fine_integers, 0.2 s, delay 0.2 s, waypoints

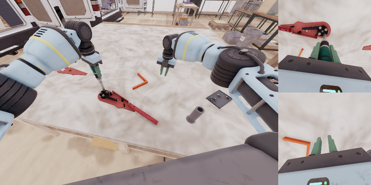R 695 -275 94, 0 0 -100, -62 -79 0, 22. L 666 146 171, 0 0 -100, 73 68 -1, 30. Base. Head -10 49. Camera 206 -14 498, 65 -11 -76, -17 -98 0
69528,-27470,9431,-29651,10256,-45,2163,66647,14598,17081,-12553,-28765,84,3010,0,0,0,-1759,8571

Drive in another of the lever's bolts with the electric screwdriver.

69584,-27426,9343,-29595,10240,-59,2163,66695,14676,16524,-12577,-28658,-30,0,-12,-27,-4,-1752,8571
